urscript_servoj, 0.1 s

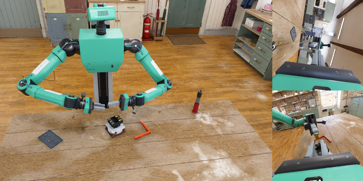R joints 51 46 -67 110 -58 36 -62, 520 -19 227, 1 96 -27, 100 -1 -2, 20. L joints 25 39 -42 113 -57 32 20, 519 28 248, 19 -98 6, 3 6 100, 0. Torso joints 654. Base. Camera 1636 -33 1166, -80 16 -58, 16 99 5
servoj([0.8926, 0.7979, -1.1680, 1.9137, -1.0063, 0.6316, -1.0787]) # right
rq_move(208) # right
servoj([0.4436, 0.6832, -0.7326, 1.9699, -0.9950, 0.5567, 0.3564]) # left
rq_move(255) # left
set_torso([0.654])
set_base([0.000, 0.000, 0.0000])

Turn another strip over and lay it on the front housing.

servoj([0.9373, 0.8618, -1.2137, 1.9304, -1.0138, 0.6606, -0.9381]) # right
servoj([0.5233, 0.7545, -0.8199, 1.9932, -1.0657, 0.5245, 0.4843]) # left
set_base([0.000, 0.000, -0.0002])
